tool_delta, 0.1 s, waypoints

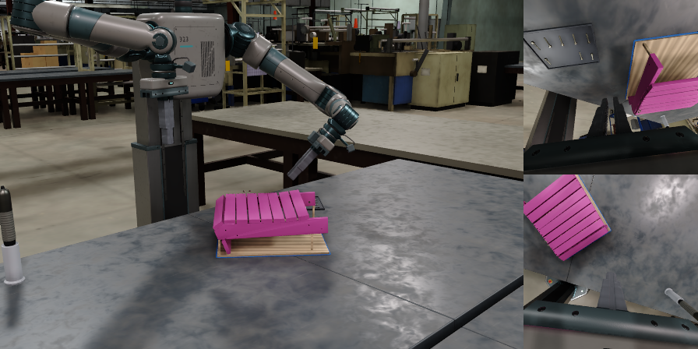R -256 270 1463, 0 100 0, -61 0 -79, 0. L 97 452 1780, -68 73 -8, 9 -2 -100, 13. Base. Camera 582, 0 24 97, 100 1 0

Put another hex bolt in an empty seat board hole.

R500501500500500501501 L537486501500483499500 B500500500
